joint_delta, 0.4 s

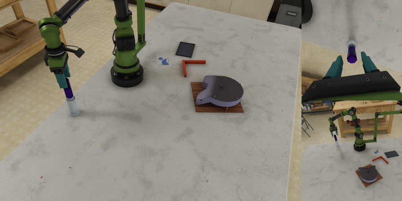R joints 51 6 -56 113 -15 75 18, -83 -328 193, 0 0 -100, 52 -86 1, 57. Camera 542 -841 811, -31 64 -70, 90 44 1

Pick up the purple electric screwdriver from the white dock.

R503506501505510490503500
